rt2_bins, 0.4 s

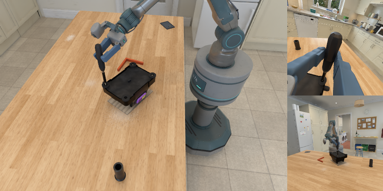R 757 -29 309, 81 48 -34, 51 -86 0, 28. Base. Camera 839 730 858, -25 -62 -74, -93 37 0

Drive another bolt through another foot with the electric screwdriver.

0 128 128 124 128 128 128 214 128 128 128
